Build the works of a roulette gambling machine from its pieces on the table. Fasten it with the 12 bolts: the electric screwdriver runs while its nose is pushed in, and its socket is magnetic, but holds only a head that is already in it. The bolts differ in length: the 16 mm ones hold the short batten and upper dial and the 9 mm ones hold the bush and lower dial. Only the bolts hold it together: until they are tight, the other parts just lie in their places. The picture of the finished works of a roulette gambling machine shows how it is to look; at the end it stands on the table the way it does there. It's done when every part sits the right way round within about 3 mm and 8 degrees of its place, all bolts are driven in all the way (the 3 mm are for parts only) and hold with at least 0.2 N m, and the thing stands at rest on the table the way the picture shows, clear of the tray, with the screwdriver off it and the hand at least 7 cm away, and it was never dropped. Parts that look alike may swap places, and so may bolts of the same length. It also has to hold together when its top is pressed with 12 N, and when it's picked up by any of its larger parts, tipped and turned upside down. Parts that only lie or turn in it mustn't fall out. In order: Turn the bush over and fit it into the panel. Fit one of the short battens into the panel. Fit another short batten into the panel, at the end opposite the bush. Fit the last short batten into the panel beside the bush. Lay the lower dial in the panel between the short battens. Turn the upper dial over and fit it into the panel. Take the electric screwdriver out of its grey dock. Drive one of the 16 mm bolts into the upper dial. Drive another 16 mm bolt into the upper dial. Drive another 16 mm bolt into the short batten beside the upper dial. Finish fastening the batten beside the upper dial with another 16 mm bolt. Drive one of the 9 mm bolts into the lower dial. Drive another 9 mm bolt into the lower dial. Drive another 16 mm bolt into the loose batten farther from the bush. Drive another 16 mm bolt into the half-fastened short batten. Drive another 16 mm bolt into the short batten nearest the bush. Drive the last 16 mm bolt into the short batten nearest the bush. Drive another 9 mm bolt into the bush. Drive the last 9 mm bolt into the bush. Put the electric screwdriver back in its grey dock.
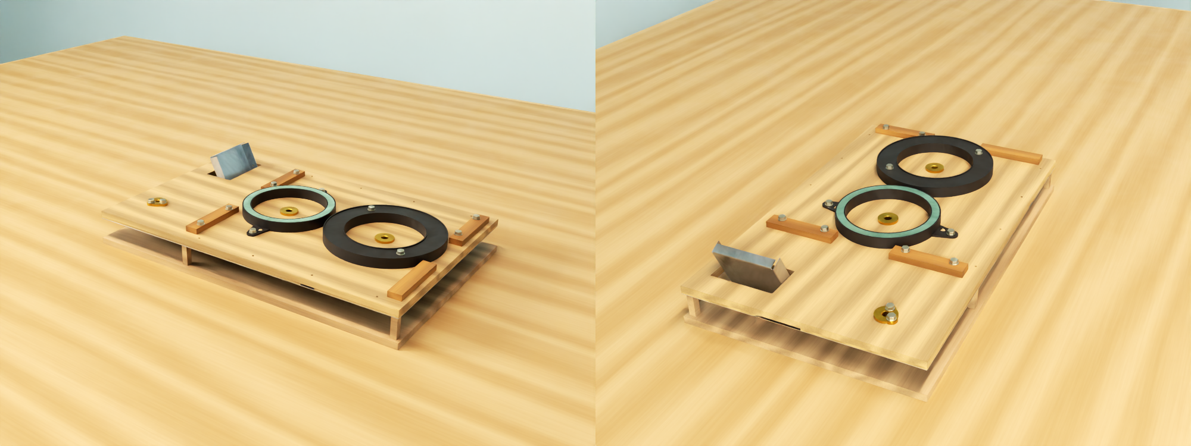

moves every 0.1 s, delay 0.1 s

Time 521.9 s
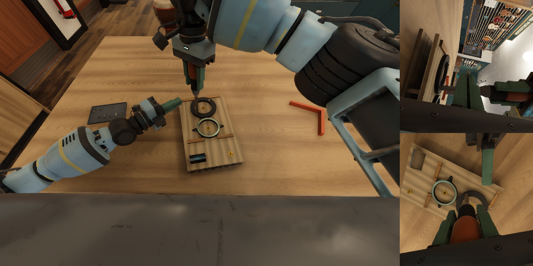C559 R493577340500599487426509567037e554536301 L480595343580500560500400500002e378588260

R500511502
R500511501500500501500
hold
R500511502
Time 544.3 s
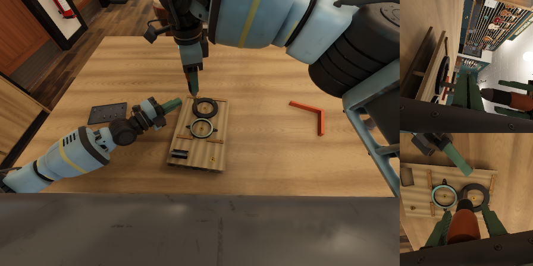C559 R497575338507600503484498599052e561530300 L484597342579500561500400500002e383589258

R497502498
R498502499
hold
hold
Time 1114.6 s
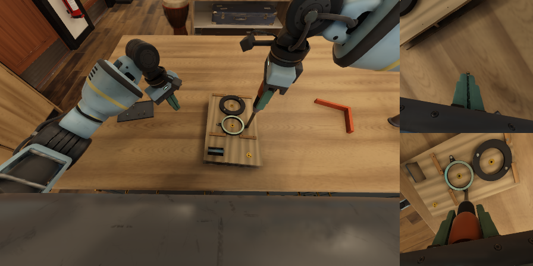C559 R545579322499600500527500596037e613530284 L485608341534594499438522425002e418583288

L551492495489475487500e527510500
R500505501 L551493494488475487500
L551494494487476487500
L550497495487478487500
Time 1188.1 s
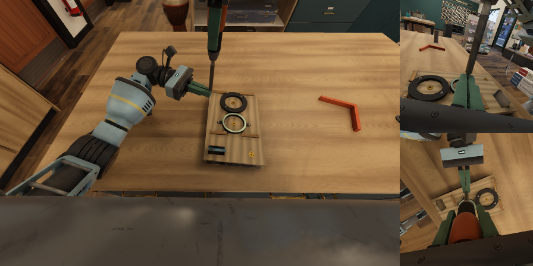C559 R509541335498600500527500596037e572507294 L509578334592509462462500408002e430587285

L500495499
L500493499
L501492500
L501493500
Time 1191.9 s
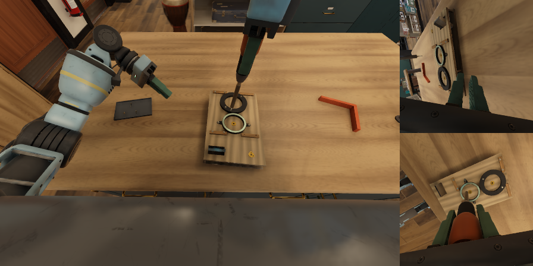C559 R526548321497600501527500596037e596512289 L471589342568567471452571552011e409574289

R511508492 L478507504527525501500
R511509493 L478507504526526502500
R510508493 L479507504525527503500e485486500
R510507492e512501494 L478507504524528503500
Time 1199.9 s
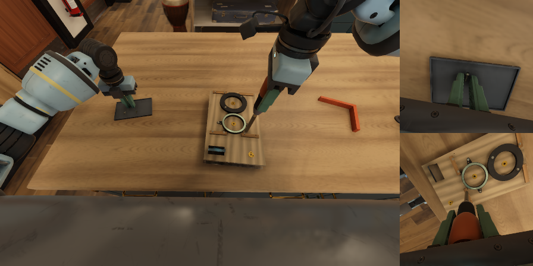C559 R539564311497600500527500596037e612521283 L428611351500600500600500507011e391564283

hold
hold
hold
hold
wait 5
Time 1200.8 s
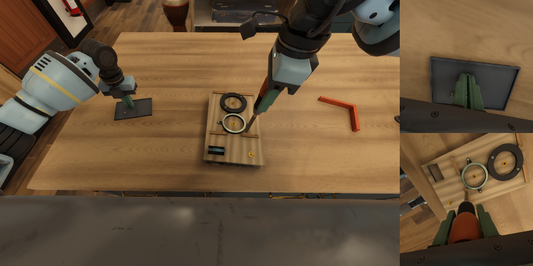C559 R539564311497600500527501596037e612521283 L428611351500600500600500507002e391564284

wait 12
R500500499
R500502500
R500503500
R500503500
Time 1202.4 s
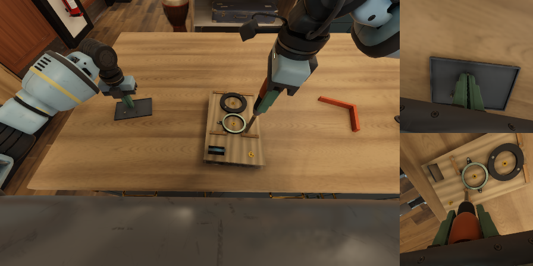C559 R539565311497600500527500596037e612521283 L428611351500600500600500507002e391564284

R500502499
hold
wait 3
R500500500
R500502500
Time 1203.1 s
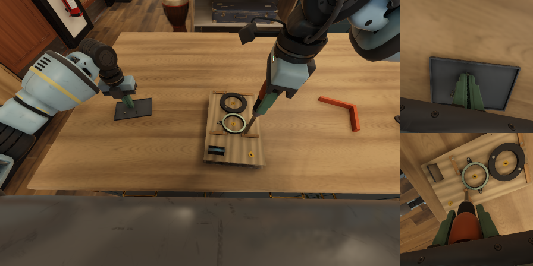C559 R539566311497600501527500596037e612522283 L428611351500600500600500507002e391564284

R500504500
R500505500
R500504500
R500505500
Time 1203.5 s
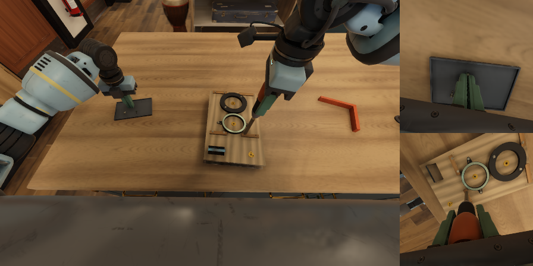C559 R539568311497600501527500596037e612522283 L428611351500600500600500507002e391564284

hold
hold
hold
R500504500
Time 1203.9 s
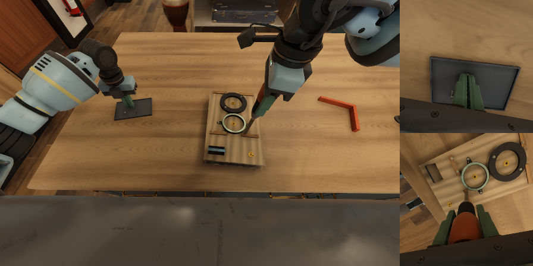C559 R539568311497600501527500596037e612523283 L428611351500600500600500507002e391564284

hold
hold
hold
hold
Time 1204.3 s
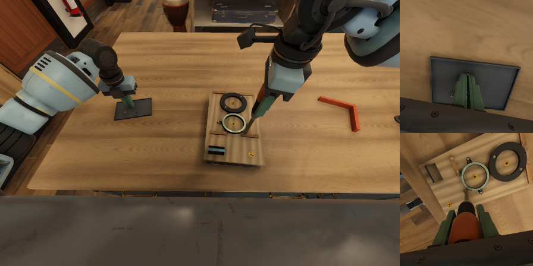C559 R539569311497600501527500596037e612523283 L428611351500600500600500507002e391564284

hold
hold
hold
hold
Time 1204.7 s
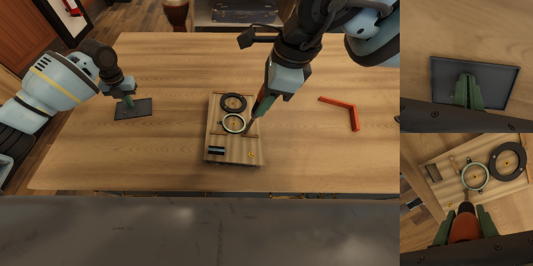C559 R539569311497600501527500596037e612523283 L428611351500600500600500507002e391564284

R500504500
hold
hold
R500504499
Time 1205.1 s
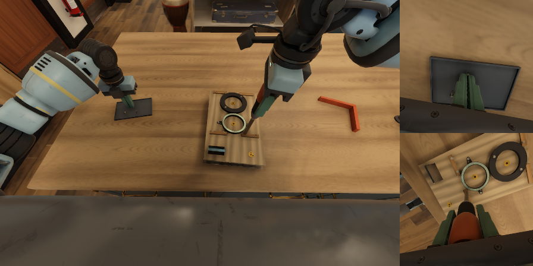C559 R539569311497600501527500596037e612523283 L428611351500600500600500507002e391564284

hold
L500497500
R500504500 L500493500
L500491501
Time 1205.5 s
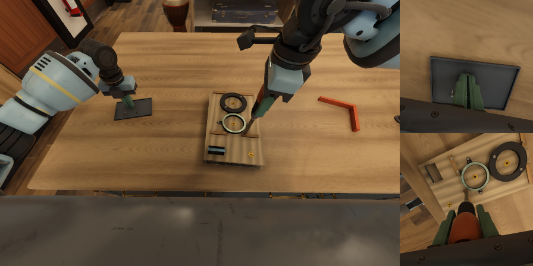C559 R539569311497600501527500596037e612523283 L428610351500600500600500507002e391563284

L501491501
R500504500 L507490500501501499500
L516489498503503498500
L528490495506506497500
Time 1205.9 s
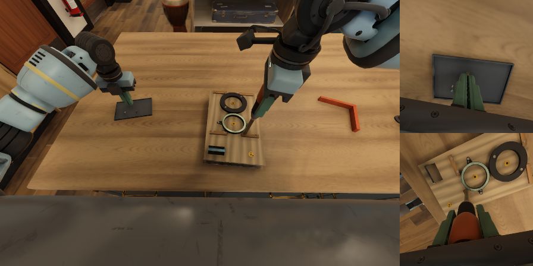C559 R539569311497600501527500596037e612523283 L430606351501600501600499506002e391562284

R500504500 L540492494508508496500
L548494493509509496500
R500504500 L552495492510509496500
L553494492510509495500
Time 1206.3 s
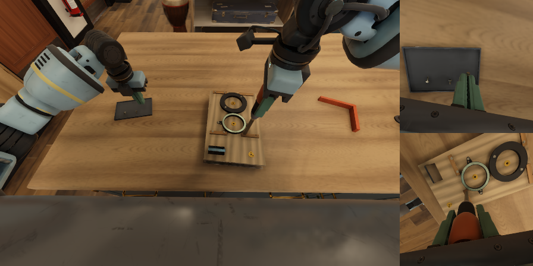C559 R539569311497600501527500596037e612523283 L448603348507599514600494493002e394565285

R500504499 L554493492510510495500
L554493494511510496500
R500504500 L554493496512509497500
R500505500 L554495494512509497500
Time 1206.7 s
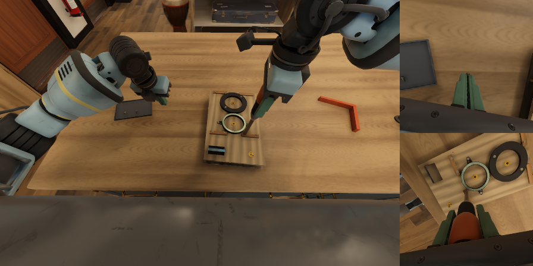C559 R539569311497600501527500596037e612523283 L472600345516595528597490478002e403568289

L552497491512509497500
L552497491512509498500
L553495492512509498500
L554494492512509498500
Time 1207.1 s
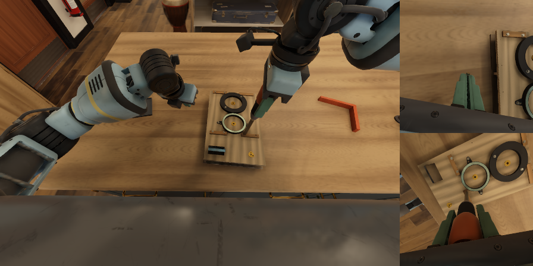C559 R539570311497600501527500596037e612523283 L495598341524588542593492463002e415571292

L552495493512508499500
L544499494511507499500
L536504495509506499500
R500505500 L523510497506503499500
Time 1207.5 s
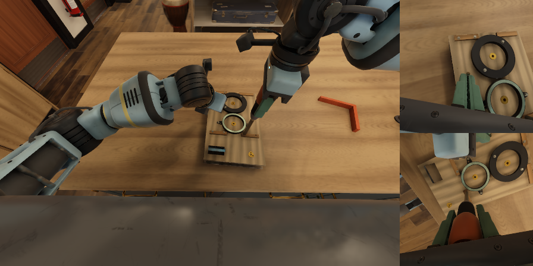C559 R539570311497600501527500596037e612524283 L517597338531579553587498451002e427572294

L513513498503502500500
L505512499501501500500
L501509499
L500506500
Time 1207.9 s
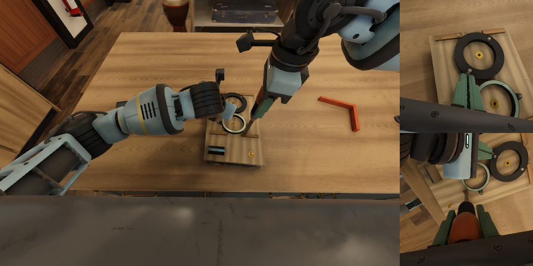C559 R539570311497600501527500596037e612524283 L522601337532577556586500449002e430575293

L500503500
hold
hold
hold
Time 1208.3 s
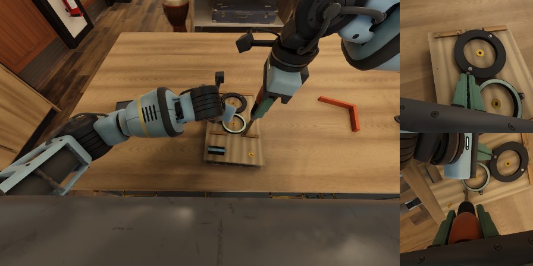C559 R539570311497600501527500596037e612524283 L522602337532576556586500449002e430575293

hold
hold
L500501500
L500502501
L500503501
R500505500
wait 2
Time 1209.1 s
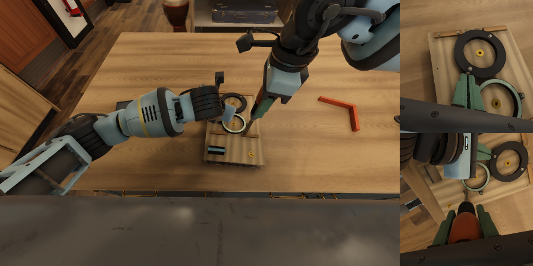C559 R539570311497600501527500596037e612524283 L522602337533576556586500449002e430575293

R500504500
hold
R500501500
R500496499
R500493499
R500491500
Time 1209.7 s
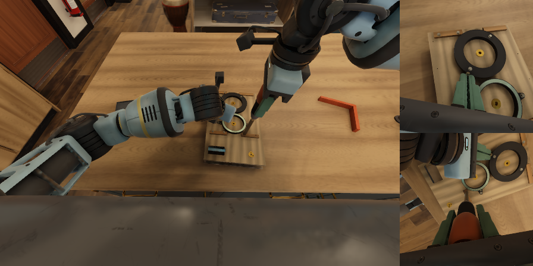C559 R539569311497600501527500596037e612523283 L522602337533576556586500449002e430575293

R500490500
hold
hold
hold
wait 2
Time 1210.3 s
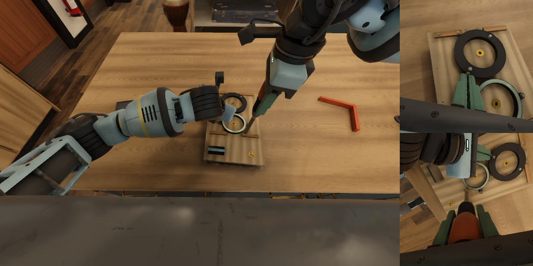C559 R539567311497600500527500596037e612522283 L522602337533576556586500449002e429575293

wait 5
R500498500 L500501501
R499495501 L501497501
R495490501 L501493501
R490485501 L500490500
R482481502 L495489497503501498500
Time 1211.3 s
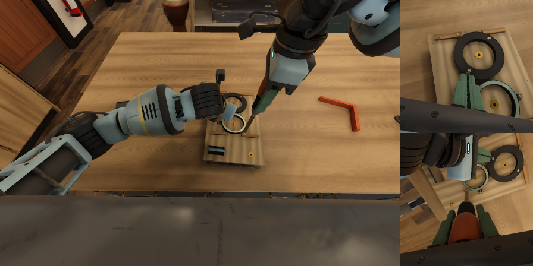C559 R536563311497600500527501596037e610520284 L522600337532577556586500449002e430574294

R473478505 L487485494507502495500
R466477506 L480484491511503491500
R461477506e463482513 L475485487515504489500
R459477507 L472487485517505487500
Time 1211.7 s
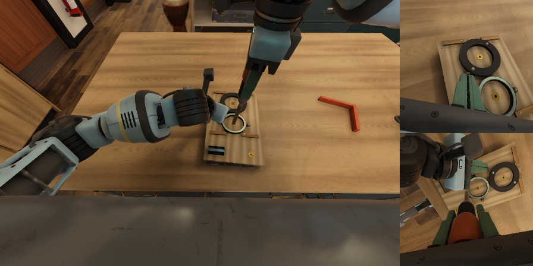C559 R522553314497600500527501596037e596514290 L514593333543562565584499446002e416577289

R458477507 L470488484518505486500
R458478506 L469488483519505487500
R459480506 L469488482519505487500
R462482507 L471489483517504488500
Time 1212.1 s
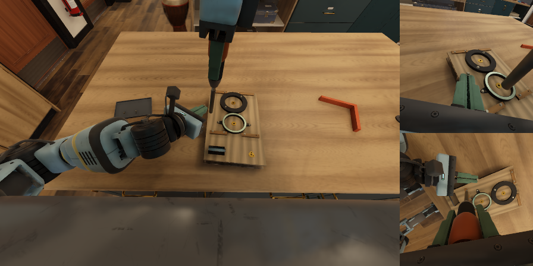C559 R504543317497600500527501596037e577507294 L500587326558532575579499439002e394583274

R466486506 L474490486515503489500
R472492505501500500500 L479492489512503491500
R481498503 L485495492508502494500
R489502502 L491497495505501497500
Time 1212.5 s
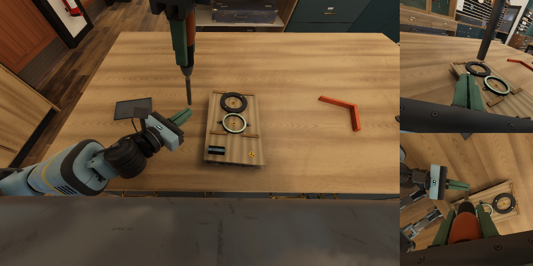C559 R491540319497600501527500596037e564505294 L490584321564510576577500436002e382585259

R496503501
R499503501
hold
hold
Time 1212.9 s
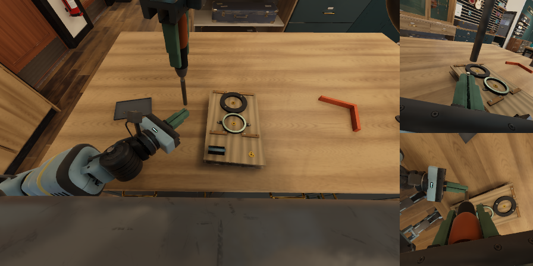C559 R490541319497600501527500596037e563505294 L490583320564509576576500435002e381585257

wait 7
L500498500
L500496499
L500494499
L500494500
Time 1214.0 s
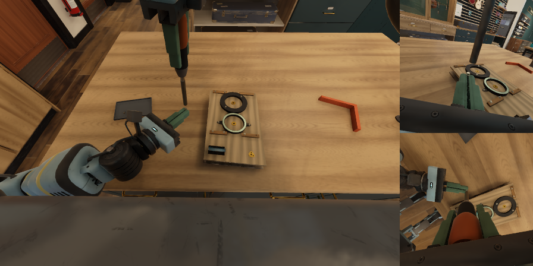C559 R490541319497600501527500596037e563505294 L490582320564509576576500435002e381585258

L500493500
L501493499
L501494499
L501495499
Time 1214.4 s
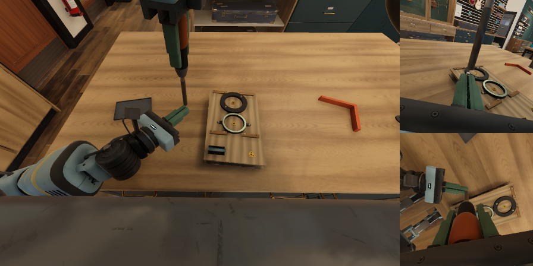C559 R490541319497600501527500596037e563505294 L490579320564509576576500436002e381584260

hold
L500499500
hold
hold
hold
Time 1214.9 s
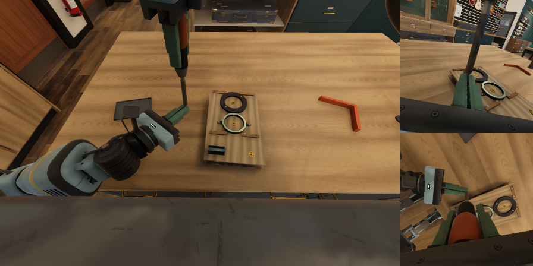C559 R490541319497600501527500596037e563505294 L490578320564509576576500435002e381583260

hold
L500499500
L500498500
L500496500
L500495500
L500493499
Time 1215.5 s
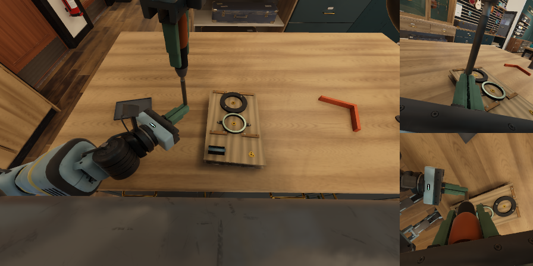C559 R490540319497600501527500596037e563505294 L490577320564510576576500436002e381582261

L500491499
L500492500
hold
L500498500
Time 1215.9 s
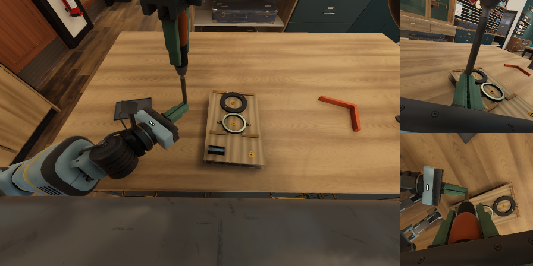C559 R490540319497600501527500596037e563505294 L490575320564510576576500435002e381581262

L501503500
L501504500501500499500
hold
hold
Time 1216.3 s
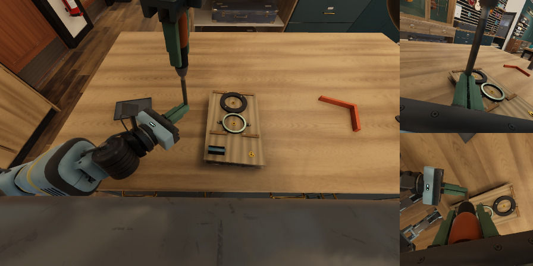C559 R490541319497600501527500596037e562505294 L491577320564508576576500435002e381583261

hold
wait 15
L500500500500500500514
L500500500500500500509
hold
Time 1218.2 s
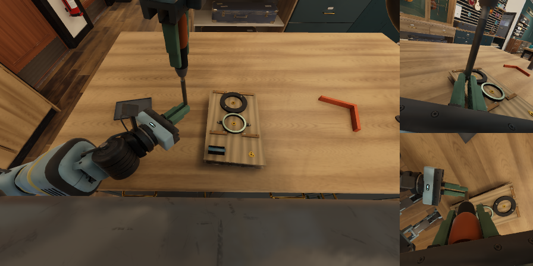C559 R490541319497600501527500596037e563505294 L491577320564509576576500435015e381583261

hold
R500498500 L499500499
R500496499 L497500496
R500493499 L495500494
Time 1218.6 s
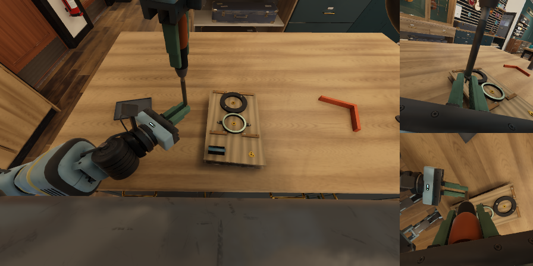C559 R490540319497600501527500596037e563505294 L490577319564509576576500435011e380583260

R500491499 L494499494499500500500
R503491500 L494499495497501499500
R510492499 L493498496491503497500
R515494498e515495498 L492498499484504495500
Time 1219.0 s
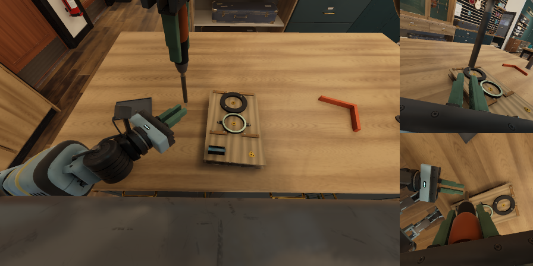C559 R492537319497600501527500596037e564504294 L487576317566512574575494434011e377579258

R517498497 L492500504477505494500
R515502497 L492501508472506493500
R513504498 L493501510471505493500
R512502499 L494500510472503494500
